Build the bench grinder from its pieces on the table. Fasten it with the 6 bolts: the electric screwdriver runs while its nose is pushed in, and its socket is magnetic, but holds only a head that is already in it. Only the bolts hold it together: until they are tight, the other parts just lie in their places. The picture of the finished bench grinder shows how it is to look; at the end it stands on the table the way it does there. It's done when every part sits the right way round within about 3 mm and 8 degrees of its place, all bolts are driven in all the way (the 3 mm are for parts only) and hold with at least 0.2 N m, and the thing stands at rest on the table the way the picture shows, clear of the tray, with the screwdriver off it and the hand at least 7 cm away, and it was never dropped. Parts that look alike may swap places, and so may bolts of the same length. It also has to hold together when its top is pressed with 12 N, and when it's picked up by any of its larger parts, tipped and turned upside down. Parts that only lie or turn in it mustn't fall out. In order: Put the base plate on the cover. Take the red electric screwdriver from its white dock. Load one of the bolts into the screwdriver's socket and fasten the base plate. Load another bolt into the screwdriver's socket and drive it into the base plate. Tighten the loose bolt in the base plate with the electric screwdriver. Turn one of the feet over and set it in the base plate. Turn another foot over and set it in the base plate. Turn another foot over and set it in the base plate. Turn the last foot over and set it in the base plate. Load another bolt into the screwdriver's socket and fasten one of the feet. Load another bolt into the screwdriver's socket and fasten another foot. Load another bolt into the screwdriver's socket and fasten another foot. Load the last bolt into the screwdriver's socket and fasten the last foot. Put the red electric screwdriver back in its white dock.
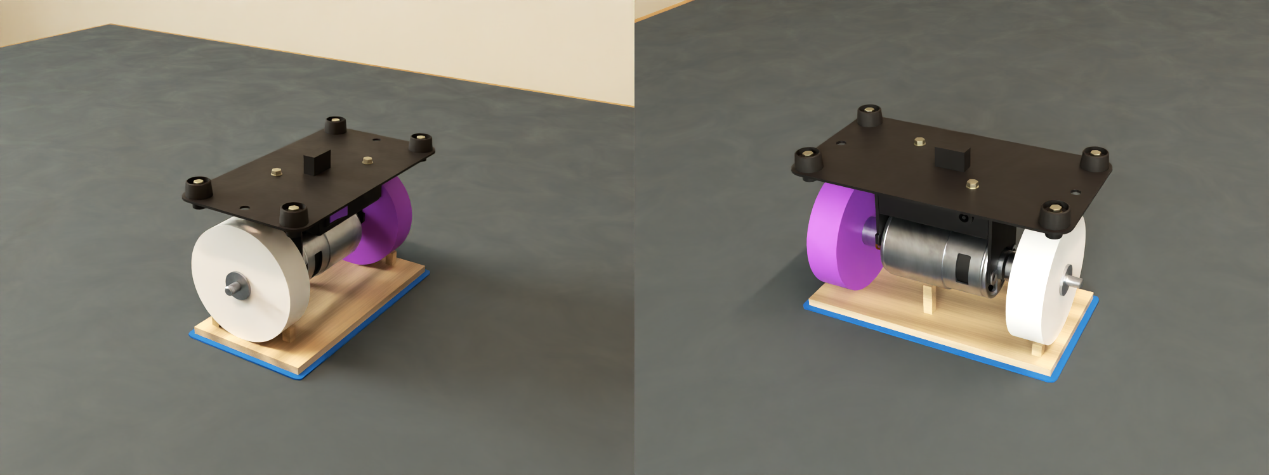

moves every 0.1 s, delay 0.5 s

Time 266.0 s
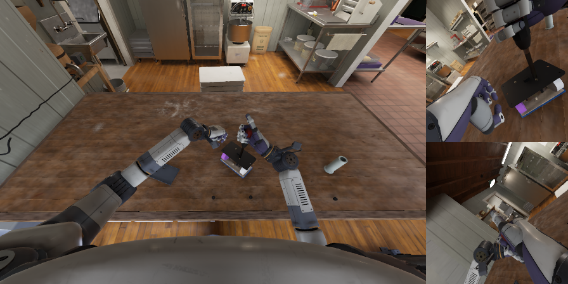C552 R519599338403479489493483598000t568594580i522541575m505533561r488531558l472541570e576633240 L508642358515599504431513429002t517466606i518440608m507457574r490460566l479461559e420613289 E500552

L494501484500483501500
R500500500 L497502492500491501500
L499501496
hold
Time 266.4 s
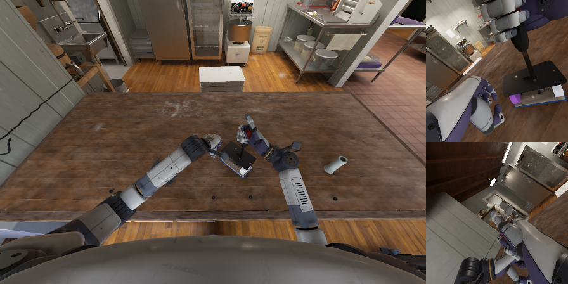C552 R519599339403480488492482598000t568594580i522541575m505533561r488531558l472541570e576632241 L504641346513599510464514408002t517466606i518440608m507457574r490460566l479461559e422623275 E500552

hold
hold
hold
hold
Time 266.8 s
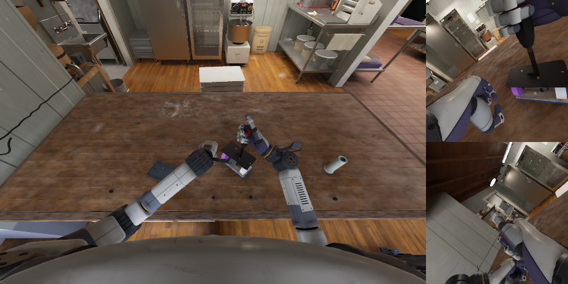C552 R519599339403480488492482598000t568594580i522541575m505533561r488531558l472541570e576632241 L501642340510599514488515402002t517466606i518440608m507457574r490460566l479461559e426628268 E500552

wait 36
R500501499
R500503499
R500505499
R499504499
R499503499
R500502500
